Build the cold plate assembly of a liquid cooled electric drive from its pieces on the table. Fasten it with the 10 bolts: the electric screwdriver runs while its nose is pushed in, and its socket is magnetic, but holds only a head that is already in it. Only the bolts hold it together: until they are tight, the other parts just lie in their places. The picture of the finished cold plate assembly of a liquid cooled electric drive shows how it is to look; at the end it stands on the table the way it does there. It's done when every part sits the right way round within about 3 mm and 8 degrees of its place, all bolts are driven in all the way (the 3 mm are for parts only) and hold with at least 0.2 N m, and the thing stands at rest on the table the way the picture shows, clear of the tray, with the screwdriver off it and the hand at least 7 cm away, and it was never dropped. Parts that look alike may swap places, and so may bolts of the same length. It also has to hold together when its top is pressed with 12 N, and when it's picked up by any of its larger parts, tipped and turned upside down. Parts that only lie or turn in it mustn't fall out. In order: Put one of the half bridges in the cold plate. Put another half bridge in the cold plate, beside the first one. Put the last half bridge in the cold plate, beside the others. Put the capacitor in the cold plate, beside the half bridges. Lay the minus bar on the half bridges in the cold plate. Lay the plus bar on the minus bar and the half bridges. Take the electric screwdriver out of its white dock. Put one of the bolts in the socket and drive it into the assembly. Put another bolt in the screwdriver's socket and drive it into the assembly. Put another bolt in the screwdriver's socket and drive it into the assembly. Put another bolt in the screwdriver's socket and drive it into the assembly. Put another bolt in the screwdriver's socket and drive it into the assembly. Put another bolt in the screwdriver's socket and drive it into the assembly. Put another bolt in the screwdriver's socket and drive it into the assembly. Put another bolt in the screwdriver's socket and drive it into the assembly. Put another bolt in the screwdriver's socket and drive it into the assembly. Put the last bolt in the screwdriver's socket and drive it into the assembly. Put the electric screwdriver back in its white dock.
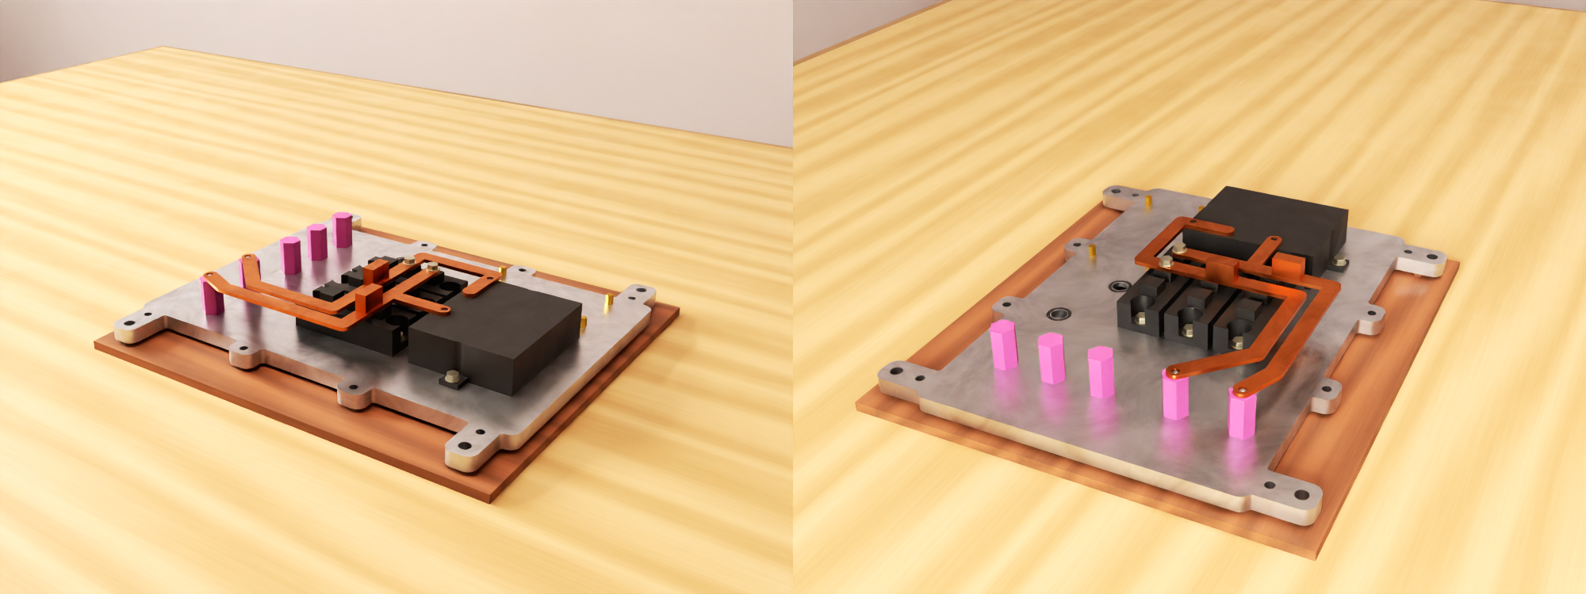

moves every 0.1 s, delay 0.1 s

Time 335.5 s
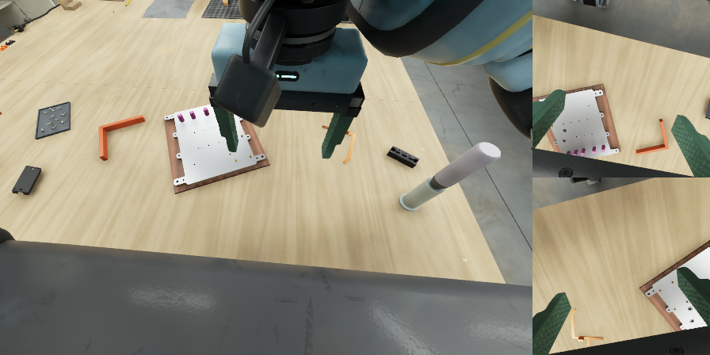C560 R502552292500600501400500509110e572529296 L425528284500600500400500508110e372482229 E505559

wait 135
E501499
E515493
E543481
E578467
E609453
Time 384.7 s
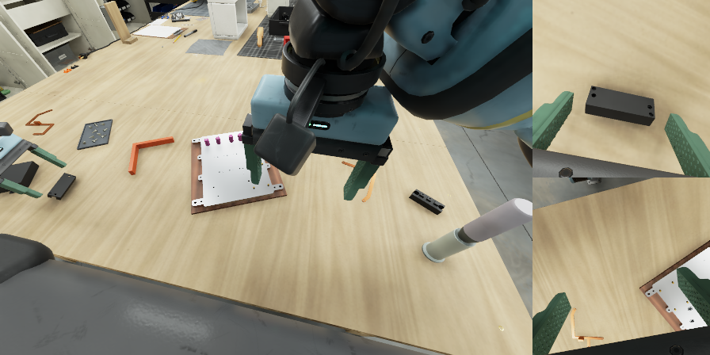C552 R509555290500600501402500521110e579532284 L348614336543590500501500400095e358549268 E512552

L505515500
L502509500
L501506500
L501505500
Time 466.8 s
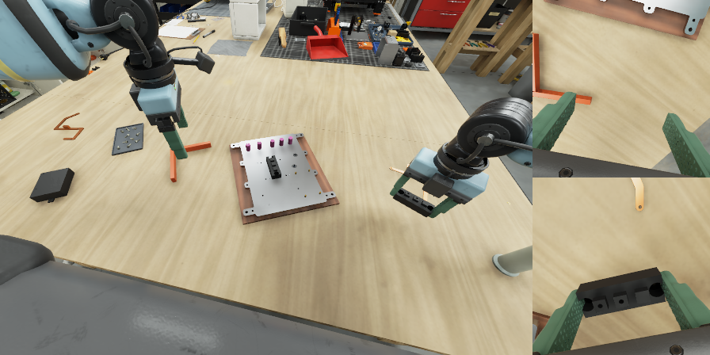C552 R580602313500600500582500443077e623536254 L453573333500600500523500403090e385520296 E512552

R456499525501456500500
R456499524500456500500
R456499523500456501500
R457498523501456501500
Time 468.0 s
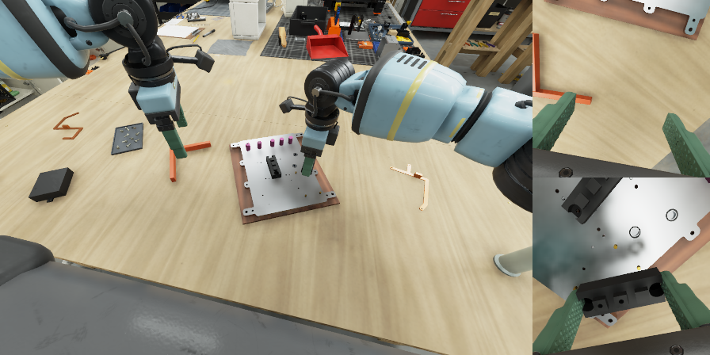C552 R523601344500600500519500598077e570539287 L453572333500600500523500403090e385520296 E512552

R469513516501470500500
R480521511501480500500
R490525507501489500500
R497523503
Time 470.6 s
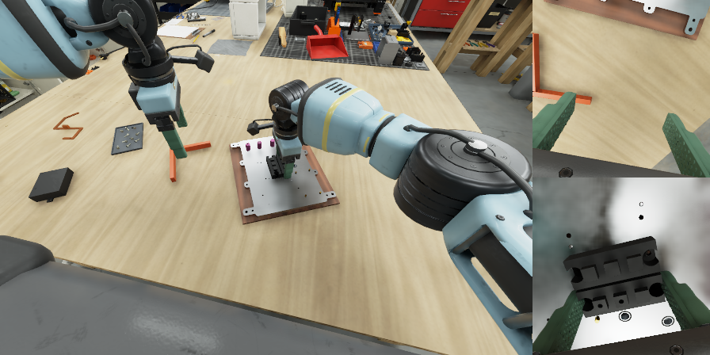C552 R511615351500600501478499598077e553549287 L453572333500600500523500403090e385520296 E512552

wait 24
R501501500
hold
hold
hold
hold
hold
hold
hold
hold
hold
hold
hold
hold
R500501500500500500514
hold
hold
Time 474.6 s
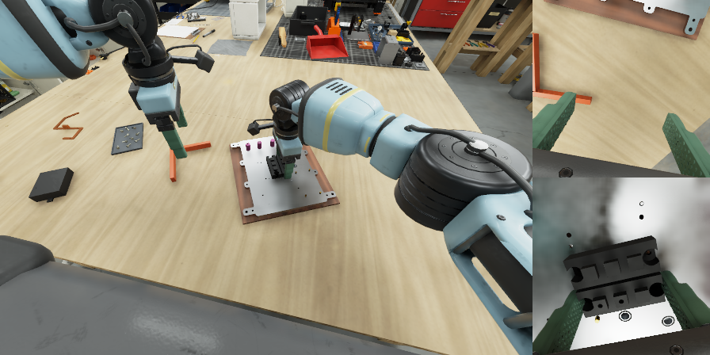C552 R511615352500600501478499598089e553549287 L453572333500600500523500403090e385520296 E512552

hold
R501500498
hold
R501497498
R501490498
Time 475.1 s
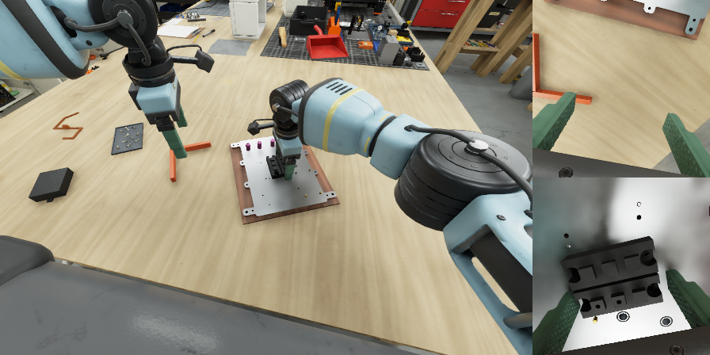C552 R511615351500600501478499598090e554548287 L453573333500600500523500403090e385520296 E512552

R501479499
R501469500
R501470501
R500477501
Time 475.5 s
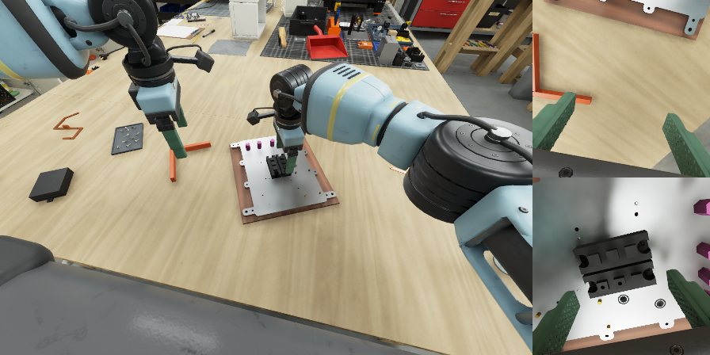C552 R512603352500600501478499598091e555543288 L453572333500600500523500403090e385520296 E512552

R500485500
hold
R500498500
hold
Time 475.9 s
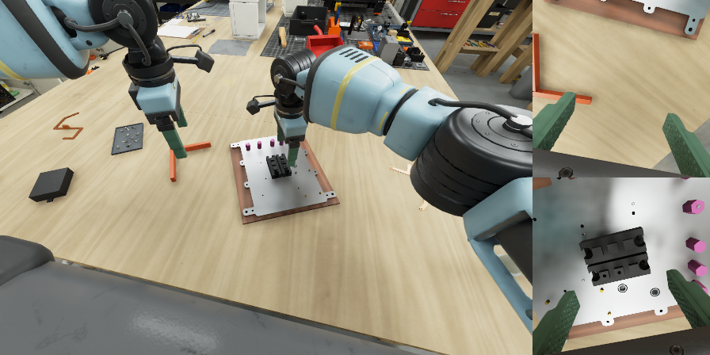C552 R511600352500600501478499598091e555541288 L453572333500600500523500403090e385520296 E512552

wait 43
E510500
E531500
E554500
E563500
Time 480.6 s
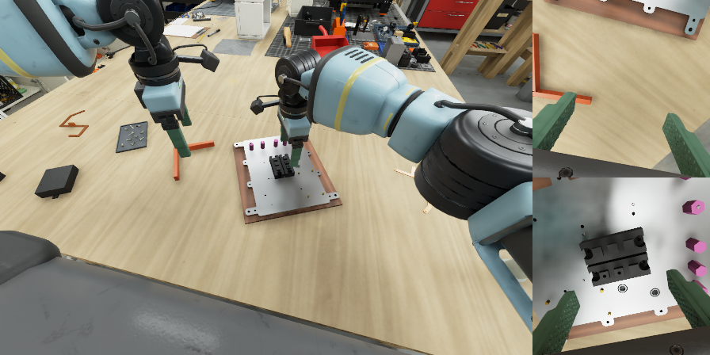C552 R519600350500600501485499599091e559541284 L460572336500600500516500401090e390520304 E516552

E551500
hold
hold
hold
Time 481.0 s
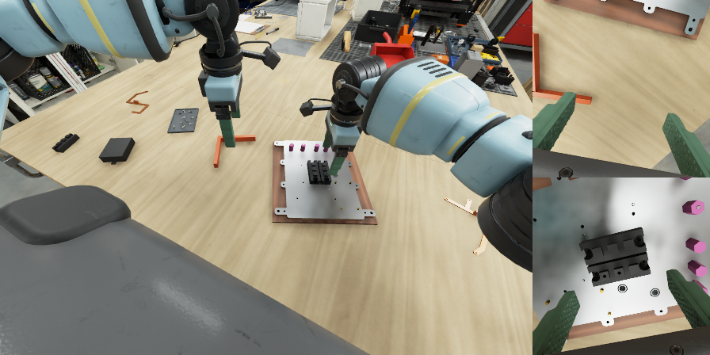C552 R543600344500600501505499600091e568541270 L481572341500600500496500400090e406520324 E528552

hold
hold
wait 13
R502498497 L496501501500498500500
R506495490 L487502504500493501500
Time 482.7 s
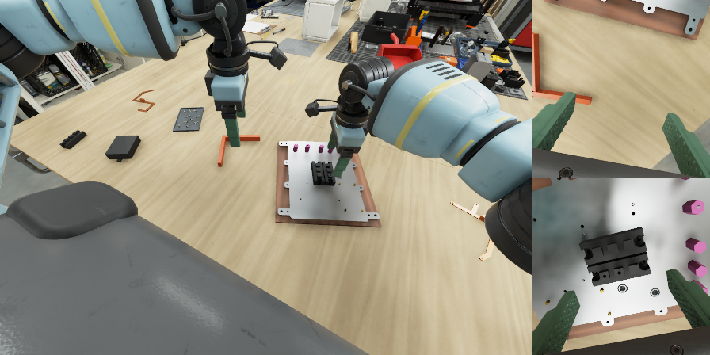C552 R544600343500600501506499600091e569540270 L482573341500600500496500400090e406520324 E528552

R511490481 L476504507501486502500
R518486473 L465506510501480503500
R523483466e545484478 L456507512502476504504e472505488
R524481462 L452508514502473504500
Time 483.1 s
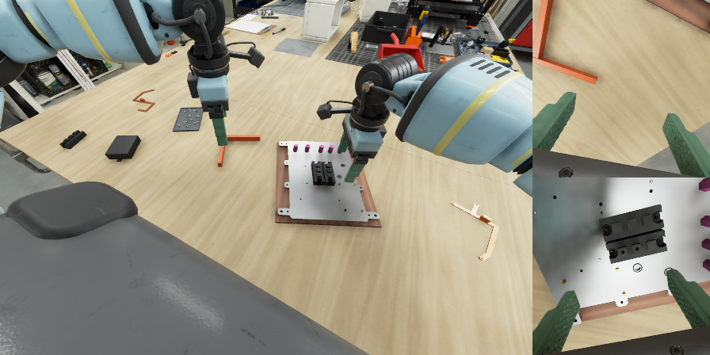C552 R553594330501600501506499600091e586537263 L465576347495600502529503404094e397524321 E528552

R525481460 L449509515503472504500
R525483460 L447510515503472505497
R526481462 L448508515504472505500
R527481463 L449508514504472504500
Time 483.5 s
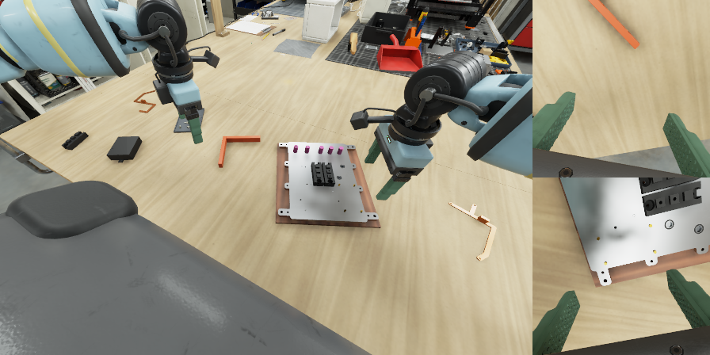C552 R562588316500600502506498600091e603532250 L446580352489599503561509421091e384529314 E528552

R528481462498500500500 L450508514505472504500
R527480461 L450509515505472504500
R525480462e524489464 L450509515506472504500
R523482465 L450508513506472504504
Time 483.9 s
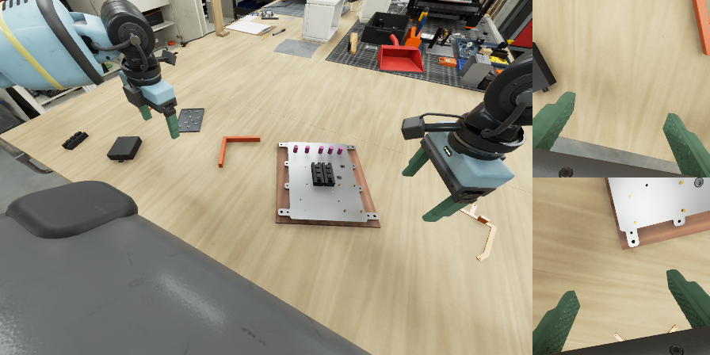C552 R575578297500600501506499600091e615527234 L421584359481598504590519460091e375534306 E528552

R518485472 L450508512507473504500
R513489480 L449509514508473504500
R507494488 L449510515508473503500
R503498495 L450509515508472503500
